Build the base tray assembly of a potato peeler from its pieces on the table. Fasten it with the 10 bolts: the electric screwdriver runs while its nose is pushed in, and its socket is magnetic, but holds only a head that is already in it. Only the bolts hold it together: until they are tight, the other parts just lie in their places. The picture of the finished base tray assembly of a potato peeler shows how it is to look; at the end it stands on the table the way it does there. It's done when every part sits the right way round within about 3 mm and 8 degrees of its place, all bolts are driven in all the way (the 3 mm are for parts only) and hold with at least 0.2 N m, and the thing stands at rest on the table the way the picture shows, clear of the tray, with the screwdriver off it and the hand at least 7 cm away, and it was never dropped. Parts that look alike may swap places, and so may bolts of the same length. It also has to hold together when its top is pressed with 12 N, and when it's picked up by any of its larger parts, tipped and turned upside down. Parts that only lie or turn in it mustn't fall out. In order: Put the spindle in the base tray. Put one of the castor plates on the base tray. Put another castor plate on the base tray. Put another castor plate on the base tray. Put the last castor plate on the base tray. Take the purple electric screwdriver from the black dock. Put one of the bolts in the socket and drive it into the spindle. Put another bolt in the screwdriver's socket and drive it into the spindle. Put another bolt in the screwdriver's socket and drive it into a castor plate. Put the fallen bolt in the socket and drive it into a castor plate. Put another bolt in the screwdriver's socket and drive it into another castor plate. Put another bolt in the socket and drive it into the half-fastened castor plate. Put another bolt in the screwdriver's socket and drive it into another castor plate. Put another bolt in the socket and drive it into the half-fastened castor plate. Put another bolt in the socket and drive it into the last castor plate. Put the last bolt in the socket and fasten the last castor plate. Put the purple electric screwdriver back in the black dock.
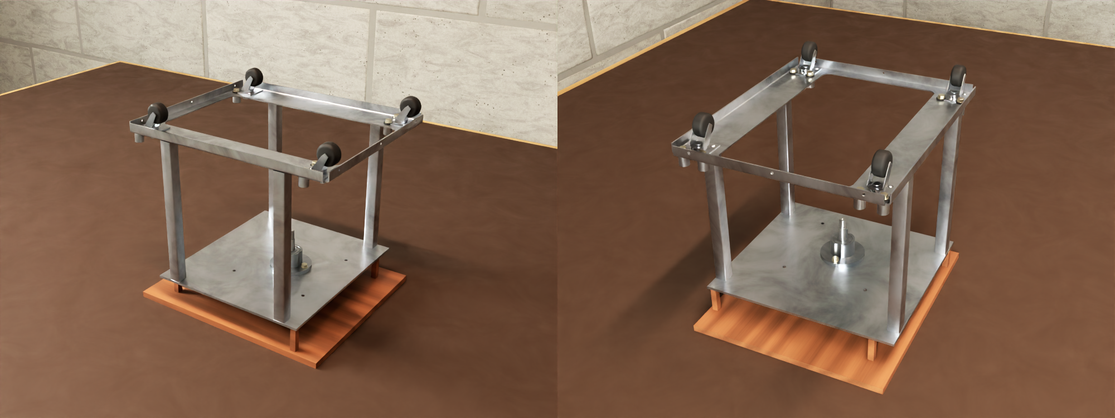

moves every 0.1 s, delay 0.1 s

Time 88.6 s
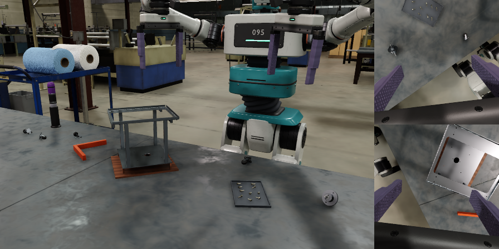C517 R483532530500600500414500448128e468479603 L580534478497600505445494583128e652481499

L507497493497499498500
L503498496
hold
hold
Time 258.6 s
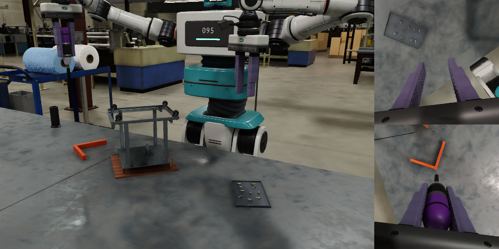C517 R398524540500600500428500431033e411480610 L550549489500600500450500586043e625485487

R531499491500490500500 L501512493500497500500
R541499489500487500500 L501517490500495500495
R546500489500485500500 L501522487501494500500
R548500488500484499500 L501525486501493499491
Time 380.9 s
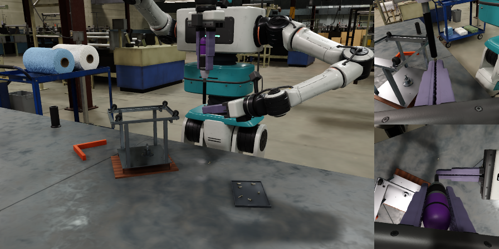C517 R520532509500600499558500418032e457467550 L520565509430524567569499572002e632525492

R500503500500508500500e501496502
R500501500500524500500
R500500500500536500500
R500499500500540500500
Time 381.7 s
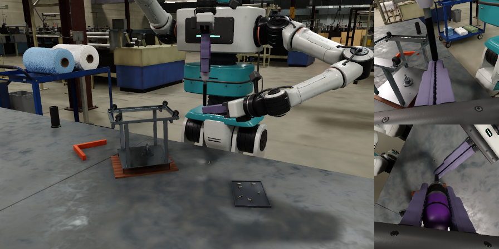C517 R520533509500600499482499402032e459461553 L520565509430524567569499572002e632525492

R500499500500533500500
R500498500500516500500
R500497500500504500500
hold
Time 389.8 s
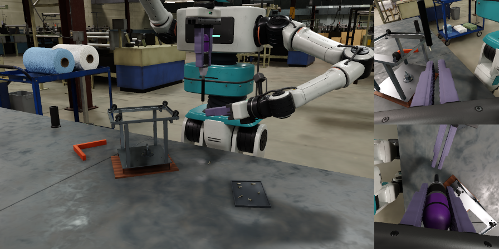C517 R516528508500600500441500420032e458456557 L524568505431528567570504571009e633524493

R459498486 L499520504474508500500
R456499485 L499525504467511499500
R455499484e483506507 L500527504464514498500
R454499483 L499528503464517498500
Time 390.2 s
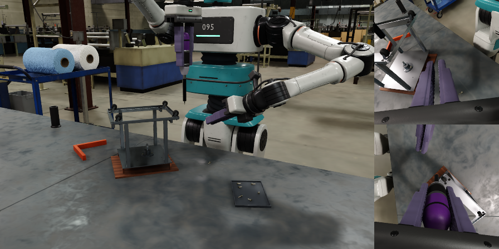C517 R501528502500600500440500420032e450459559 L524576506439551561578526556009e632522492

R454498482 L499528503465520496500e482494487
R453499482 L500527502467522494500
R453500483 L501527502468524492500
R453499483500499501500 L501527502470526491500
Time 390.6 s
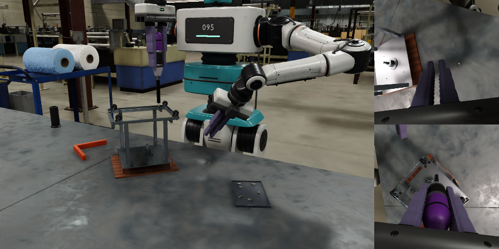C517 R480528494500600500440500420032e444463561 L523588508459582540591540511009e625520486

R454498483 L501524501472526489500
R455498484 L502522501474526487500
R459501486 L501520500478523488500
R467504488 L500518500484518491500
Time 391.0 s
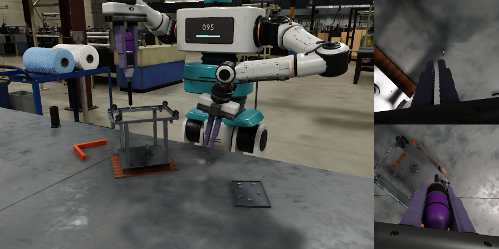C517 R457527486500600500441500419032e441469559 L524600509488599509588515455009e599522479

R479509492 L500518500490512494500
R491515496 L500518500495506496500
R497515499 L500516501498502499500
R499511499 L501511501
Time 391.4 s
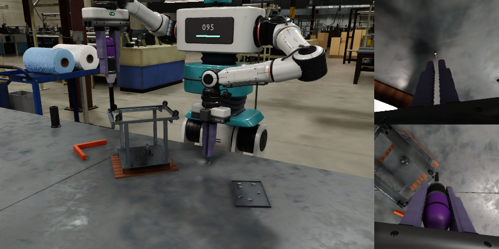C517 R449533483500600500441500419032e440473557 L523608509497600497581501441009e591525479

R500507500 L501506500
R500504500 L501504500
hold
hold
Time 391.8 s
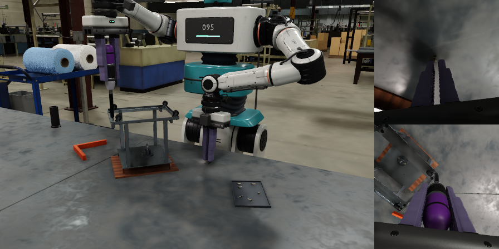C517 R448536483499600500441500419032e439474557 L524611509496600496581501441009e592526479

hold
hold
R500499501
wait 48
L500501500
R501500500 L500504501500499499500
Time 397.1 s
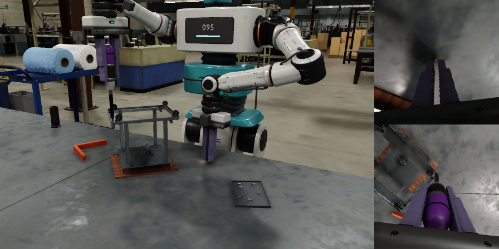C517 R448536483500600500441500419032e439474558 L524611509496600496581501441009e592526479

R501501501 L500507501500498499500
R501502501 L500507500500498500500
R500502500 L500505499
R500502500 L500505499
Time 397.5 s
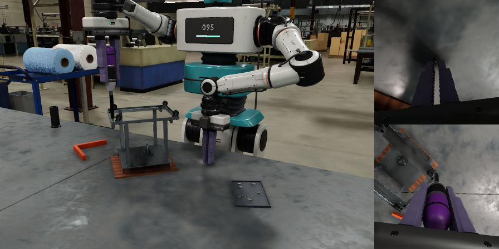C517 R449537483500600500441500419032e439474558 L524614509497600496582501443009e591528480

L499505500
R500500501 L499503501
hold
R500499500
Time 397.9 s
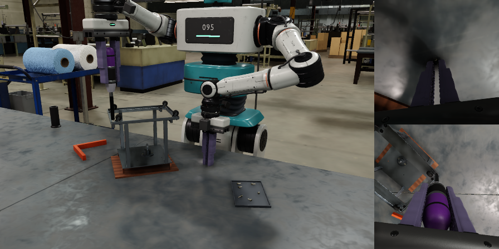C517 R449538483500600500441500419032e439475558 L524615509497600496582500443009e591528480

L500501500500500500491
hold
hold
hold
hold
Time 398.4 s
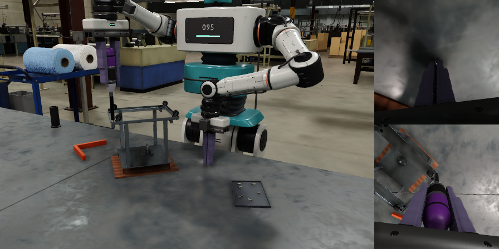C517 R449538483500600500441500419032e439475558 L524615509497600496582500443002e591528480

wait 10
R501500500
R502501499
R502502499
R500502500
hold
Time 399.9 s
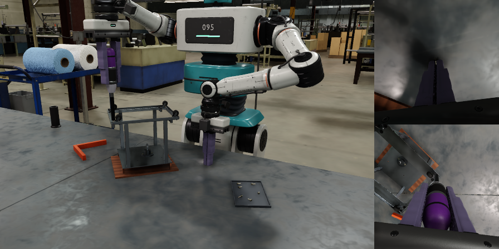C517 R449538483499600500441500419032e439475557 L524615509497600496582500443002e591528480

hold
R500502500
Re500497501
hold
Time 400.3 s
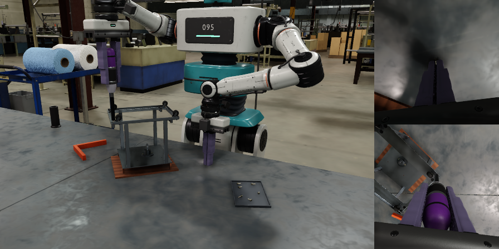C517 R449538483500600500441500419032e439474558 L524615509497600496582500443002e591528480

hold
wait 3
R500501500
R500498500
R500497500500500499500
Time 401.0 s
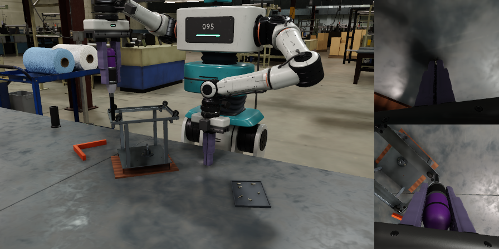C517 R449538483500600500441500419032e439474558 L524615509497600496582500443002e591528480

R499497500
hold
R500499500
hold
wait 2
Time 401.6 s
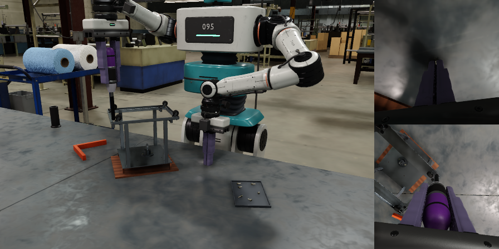C517 R449538483500600500441500419032e438474558 L524615509497600496582500443002e591528480

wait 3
R499499500
R498501500
R498502500
R500502501
hold
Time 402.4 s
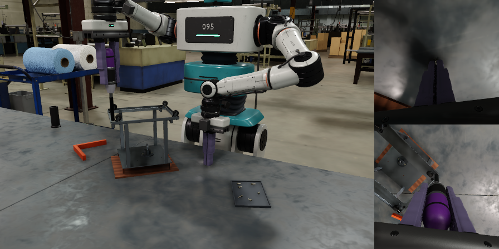C517 R448539483501600500441500419032e438474558 L524615509497600496582500443002e591528480

hold
R500499500
hold
hold
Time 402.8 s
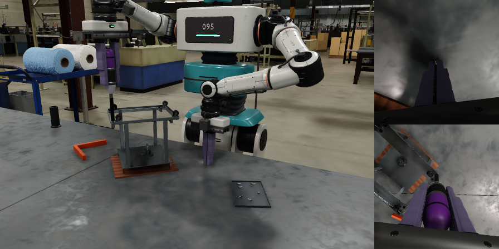C517 R448539483500600500441500419032e438474558 L524615509497600496582500443002e591528480

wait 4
L500500501
R501501500 L500495501
R501504500 L500488501
R501504500 L499480500501498501500
R501504500 L499475500504495503500
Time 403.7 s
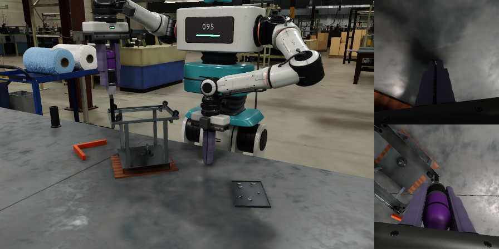C517 R449540483500600500441500419032e438475558 L523611510497600497582501443002e591526479

R500506500 L499476500509490506500
R500507501 L498480501515484508500
L497479501521478511500
L497476501525475513500
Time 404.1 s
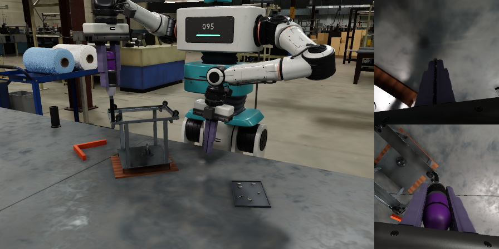C517 R449541483500600499441499419032e438475558 L523602510488599508589514457002e601523479

R500505500 L496473501527474512500
R500506500 L495472501530474510500
R500506500501500500500 L495471500532475508500
L496470499533477507500
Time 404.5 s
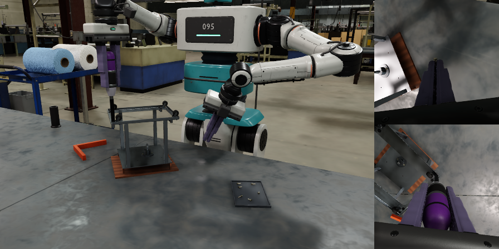C517 R449541483500600499441499419032e438475558 L521589510459582540591539513002e624521487

L497469499535480505500
L498468499537483503500
L498470499536486502500
L498473499532489501500e504506504
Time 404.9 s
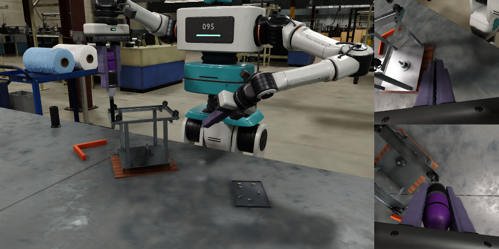C517 R449541483500600499441499419032e438475558 L520575509439551561578525558002e631524491

L499479499525493501500
R500505500 L500485499519495501500
L499490500512497500500
L499494501507498500500
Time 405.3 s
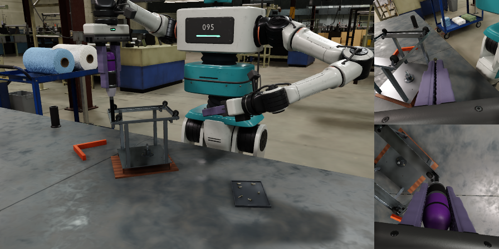C517 R449541483500600500441499419032e438475558 L520567508432529567571505570002e632525492

L499497501504499500500
R499505501 L500499500502499500500
L500500500
R500505500
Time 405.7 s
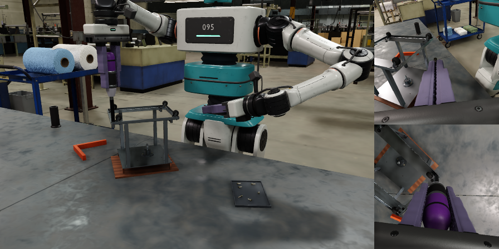C517 R449541483500600500441499419032e438475558 L520565509430524567569500572002e632526493

hold
hold
hold
R499505500
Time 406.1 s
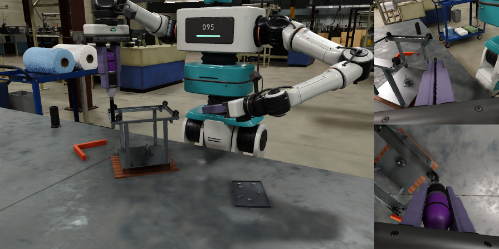C517 R449541483500600500441499419032e438476558 L520565509430524567569500572002e632526493

hold
R500505500
hold
R500505500
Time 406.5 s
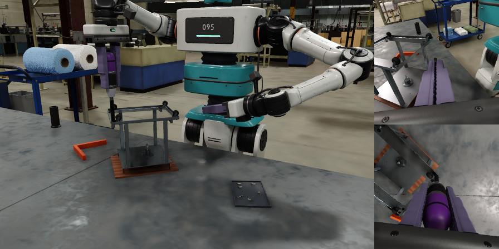C517 R449542483500600500441500419032e438476558 L520565509430524567569500572002e632526493

hold
hold
R500505500
hold
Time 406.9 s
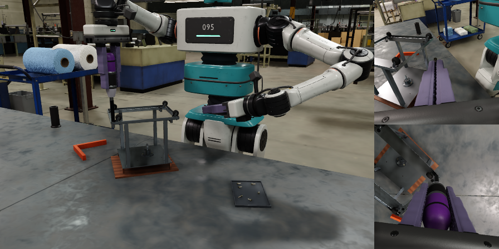C517 R449542483500600500441500419032e438476558 L520565509430524567569500572002e632526493

R500505500
hold
hold
hold
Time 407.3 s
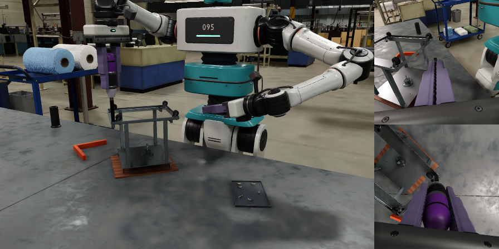C517 R449542483500600500441500419032e438476558 L520565509430524567569500572002e632526493

R500505500
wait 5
R500504500
R500500500
R500495500
R500492500
R500485500
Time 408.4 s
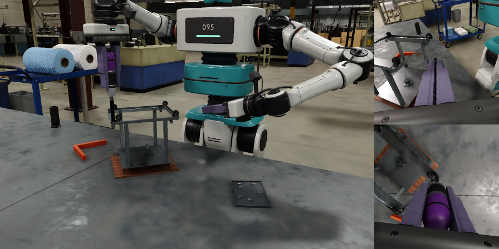C517 R449541483500600500441500419032e438476558 L520565509430524567569500572002e632526493

R500477500
R501475500
R504476502500498500500
R511479505500494500500
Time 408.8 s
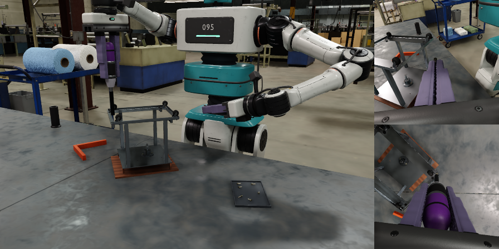C517 R449533483500600500441500419032e440473558 L520565509430524567569500572002e632526493

R522487508500488500500
R532496511500484500500e501490505
R541500513500480500500
R546500515500477500500
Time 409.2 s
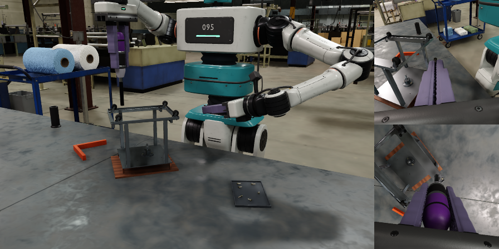C517 R460527487499600500459500409032e441467560 L520565509430524567569499572002e632526493

R547500516500476499500
R547499517500476499500
R547499517501475500500
R548500516501475500500
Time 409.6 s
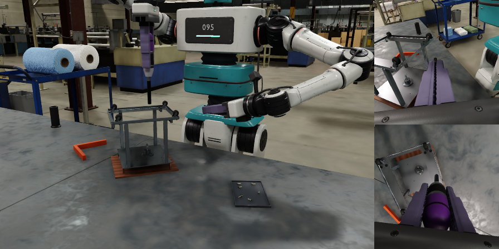C517 R481528494500600499495499400032e444465559 L520565509430524567569499572002e632526493

R547501516500476499500 L500500500
R546501517500476499500e514496493
R546500517501476500500
R545499516500478500500
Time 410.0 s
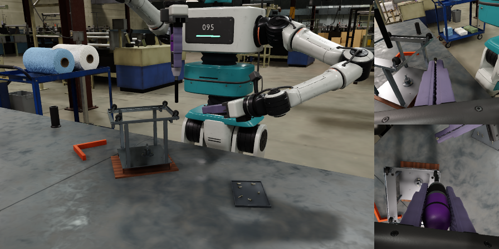C517 R499528501500600499528499404032e448464557 L520565509430524567569499572002e632526493

R536500513500483499500
R525500510500488499500
R516500507500492499500
R510500504500495500500
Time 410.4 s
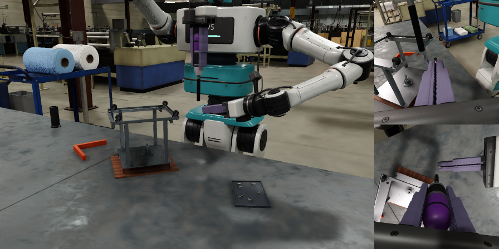C517 R516529507500600499555499416032e456464553 L520565509430524567569500572002e632526493

R505499502
R502499500500499500500
R501499500
hold
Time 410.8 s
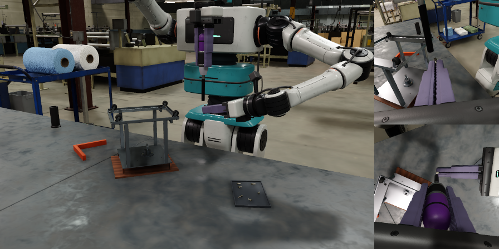C517 R519529508500600499558499418032e457464552 L520565509430524567569500572002e632526493

hold
hold
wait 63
R501501501
R502505502
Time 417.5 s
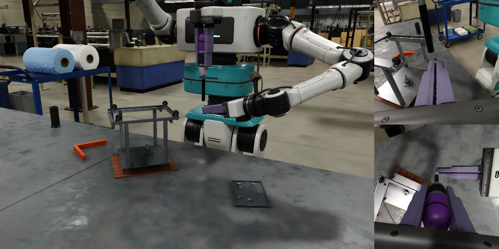C517 R519529508500600499558499418032e457464552 L520565509430524567569500572002e632526493

R503507502
R503506501
R502504500
R500503500
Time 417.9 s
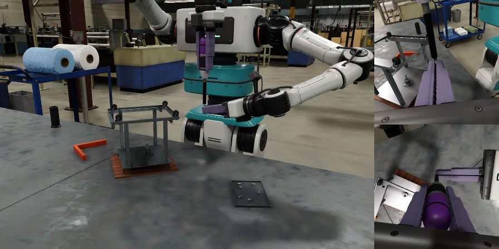C517 R520532509500600499558499418032e457465551 L520565509430524567569500572002e632526493

R500502500500509500500
R500501500500526500500e503491504
R500500500500537500500
R500500501500540500500
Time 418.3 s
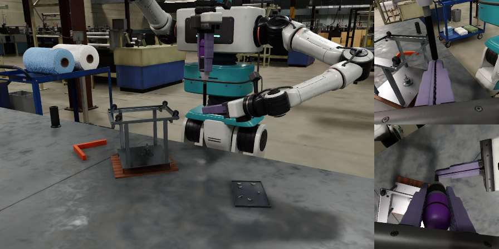C517 R520533509500600500534500406032e458464552 L520566509430524567569499572002e632526493

R500500501500541500500
R500500500500541500500e507487506
R501500500500540500500
R501500500500540500500
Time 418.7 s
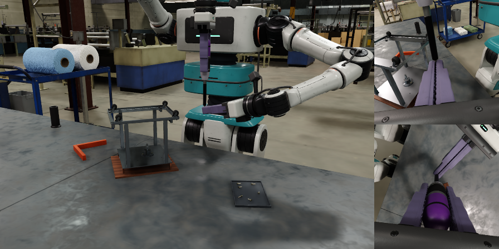C517 R520533509500600500473500404032e460459554 L520566509430524567569499572002e632526493

R500500500500528500500
R500500500500506500500
R500500500500494500500
R500499500
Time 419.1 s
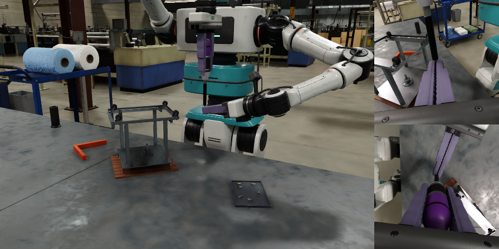C517 R520533509500600500448500415032e462456556 L520565509430524567569500572002e632526493

R500498500
hold
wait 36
R500500501
R501501501
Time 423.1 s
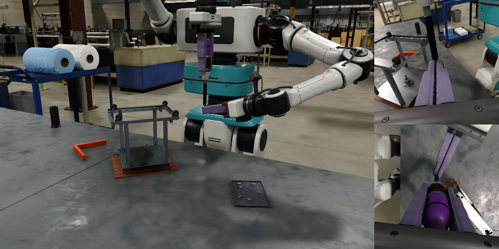C517 R520532509500600500449500414032e461456556 L520565509430524567569500572002e632526493

L500499500
hold
R500500500
hold
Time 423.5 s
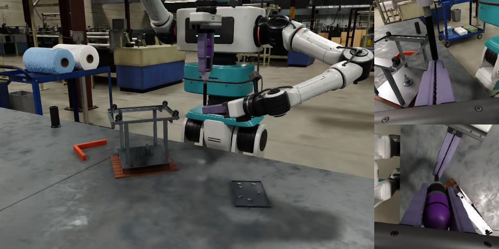C517 R520532509500600500449500414032e462456556 L520565509430524567569500572002e632526493

hold
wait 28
R500500500500507500500
R500500500500527499500e505491505
R500500500500545499500
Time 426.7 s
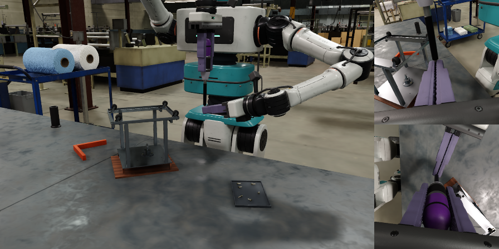C517 R520532509500600500434500425032e462454557 L520565509430524567569500572002e632526493

R500500501500551500500
R500500500500552500500e515484510
R500500500501553500500
R500498500500546500500
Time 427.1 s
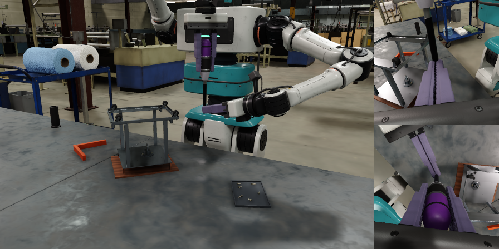C517 R520533509500600500401500486032e466449560 L520565509430524567569500572002e632526493

R500499500500526500500
hold
R500499500
hold
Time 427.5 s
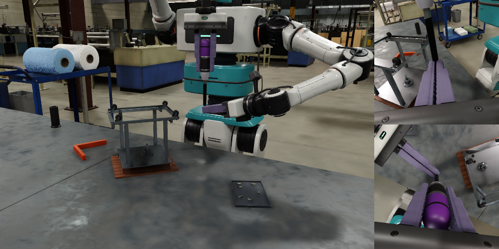C517 R520533509501600500402500519032e470446562 L520565509430524567569500572002e632526493

hold
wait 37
L500501500500500500514
L500501500500500500507
hold
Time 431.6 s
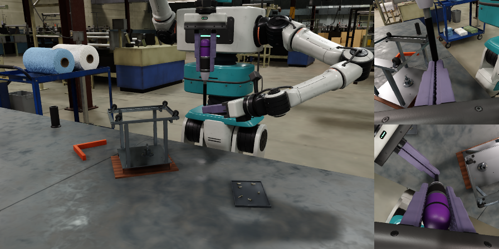C517 R520533509500600500402500519032e470446562 L520565509430523567569500572002e632526493

hold
hold
hold
hold
R500496500 L504500497
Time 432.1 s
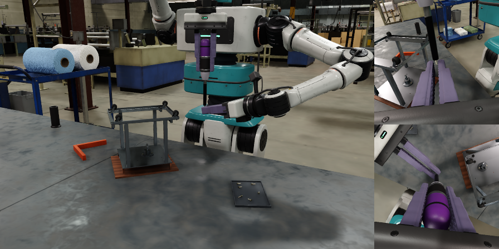C517 R520533509501600500402501519032e470446562 L520565509430524567569499572008e632526493

R500491501 L509502492
R497489500 L511504487502499496500
R492490498500499500500 L511506484505497490500
R483493495500498500500 L510510482509495482500
